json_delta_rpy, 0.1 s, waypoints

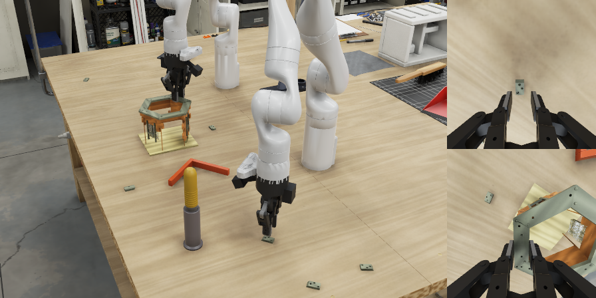R 374 -23 149, 0 -1 -100, 87 49 -1, 22. L 366 579 54, 0 0 -100, -76 -66 0, 30. Camera 864 1395 827, -36 -78 -51, -91 42 0

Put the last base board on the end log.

{"right": {"position": {"x": 0.0, "y": 0.0, "z": -2.0}, "rotation": {"roll": 0.3, "pitch": -0.7, "yaw": -0.5}, "grip": 0.00}, "left": {"position": {"x": -0.2, "y": -0.4, "z": 0.5}, "rotation": {"roll": -0.2, "pitch": 0.0, "yaw": -0.7}}}
